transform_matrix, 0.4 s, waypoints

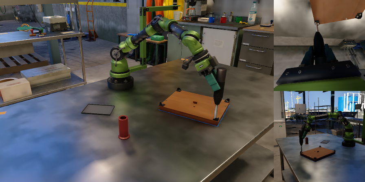R 640 44 187, 54 21 -82, -35 94 1, 37. Camera 1079 -730 534, -71 57 -40, 63 78 -2
matrix: -0.769 -0.348 0.536 0.640 -0.280 0.938 0.206 0.044 -0.574 0.008 -0.819 0.187; gripper: 0.037

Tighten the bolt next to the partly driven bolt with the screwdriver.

matrix: -0.769 -0.348 0.536 0.640 -0.283 0.937 0.203 0.044 -0.574 0.004 -0.819 0.183; gripper: 0.028
